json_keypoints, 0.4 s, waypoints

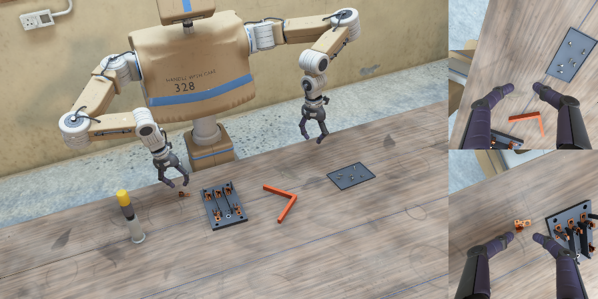R 269 -178 66, 4 19 -98, 42 89 19, 32, tips 0 -25 146, 0 24 147. L 309 341 132, 0 0 -100, 87 50 0, 32, tips 0 24 146, 0 -24 147. Base. Camera 1373 -214 1025, -78 16 -61, 29 95 -12
{"right": {"points": [263.9, -201.3, 183.7, 258.0, -200.9, 61.0, 279.8, -154.8, 71.1], "thumb": [0.0, -24.5, 146.1], "index": [0.0, 24.1, 146.8]}, "left": {"points": [308.4, 341.0, 251.9, 331.2, 354.2, 132.0, 286.3, 328.5, 131.8], "thumb": [0.0, 24.5, 146.0], "index": [0.0, -23.8, 146.9]}, "base": [0.0, 0.0, 0.000]}

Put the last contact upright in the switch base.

{"right": {"points": [268.4, -173.7, 174.1, 263.6, -199.1, 54.0, 272.6, -147.8, 54.1], "index": [0.0, 24.5, 146.7]}, "left": {"points": [308.3, 341.5, 251.7, 331.1, 354.5, 131.8, 286.1, 328.8, 131.7], "thumb": [0.0, 23.6, 145.9], "index": [0.0, -23.9, 146.8]}, "base": [0.0, -0.2, 0.000]}
